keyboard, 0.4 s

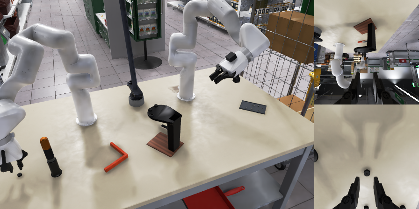R -647 789 726, 0 100 1, -93 1 -37, 30. L 265 517 998, -81 50 -31, 36 0 -93, 28. Camera 856, -1 55 83, 100 3 0

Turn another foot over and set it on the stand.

R> d1 f5 s1
